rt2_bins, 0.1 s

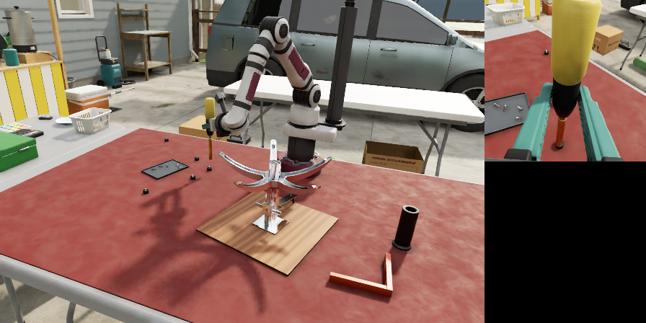R 173 -294 181, -66 -67 -34, -72 70 1, 29. Camera 1217 218 557, -86 -32 -40, -36 93 3

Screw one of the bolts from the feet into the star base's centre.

0 128 124 123 128 128 128 255
